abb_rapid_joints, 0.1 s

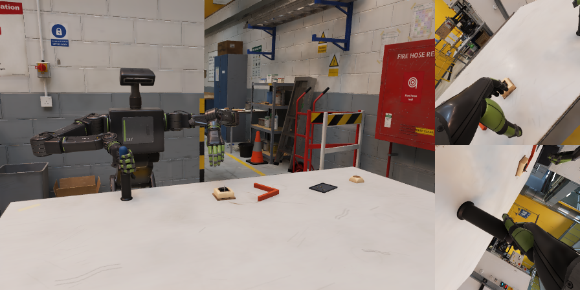R joints 76 45 -81 121 10 -66 -6, 573 -139 129, 86 -43 -29, 42 90 -8, 0, tips 66 96 77, 23 67 100, 5 58 96, -12 53 90, -31 59 85. L joints 100 67 -89 111 78 -66 32, 500 276 120, 0 1 -100, -97 26 0, 85, tips 15 3 125, 21 -97 125, 4 -97 125, -12 -98 122, -28 -97 106. Torso joints 250. Base. Camera 1827 -201 468, -92 35 -19, 35 94 1
T_ROB_R: MoveAbsJ [75.5,45.0,-81.0,121.5,10.0,-65.7,-5.7], vmax, fine, tool0;
T_ROB_R: g_MoveTo 0.0;
T_ROB_R: Set_thumb [66.0,96.5,77.1];
T_ROB_R: Set_index [22.7,67.3,100.0];
T_ROB_R: Set_middle [4.6,57.9,95.8];
T_ROB_R: Set_ring [-12.3,53.2,89.7];
T_ROB_R: Set_little [-30.5,58.7,85.2];
T_ROB_L: MoveAbsJ [99.8,67.1,-88.8,110.7,78.2,-65.8,31.8], vmax, fine, tool0;
T_ROB_L: g_MoveTo 85.3;
T_ROB_L: Set_thumb [14.5,3.1,124.6];
T_ROB_L: Set_index [21.1,-97.1,125.3];
T_ROB_L: Set_middle [4.0,-97.3,125.1];
T_ROB_L: Set_ring [-12.1,-97.8,121.7];
T_ROB_L: Set_little [-27.6,-96.6,106.3];
Set_torso [249.6];
Set_base [0.0,0.0,0.0];

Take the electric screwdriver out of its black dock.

T_ROB_R: MoveAbsJ [75.6,44.5,-80.9,120.7,9.9,-65.4,-5.8], vmax, fine, tool0;
T_ROB_R: Set_thumb [64.3,95.7,79.7];
T_ROB_R: Set_index [22.7,63.2,97.2];
T_ROB_R: Set_middle [4.6,54.9,91.8];
T_ROB_R: Set_ring [-12.2,51.1,87.2];
T_ROB_R: Set_little [-30.7,57.6,84.6];
T_ROB_L: MoveAbsJ [99.8,67.0,-88.8,110.6,78.2,-65.8,31.7], vmax, fine, tool0;
T_ROB_L: g_MoveTo 85.6;
T_ROB_L: Set_thumb [14.6,3.3,124.6];
T_ROB_L: Set_index [21.0,-97.3,125.2];
T_ROB_L: Set_middle [4.1,-97.4,125.1];
T_ROB_L: Set_ring [-12.1,-98.0,121.7];
T_ROB_L: Set_little [-28.1,-98.3,106.0];
Set_base [0.1,0.0,0.0];
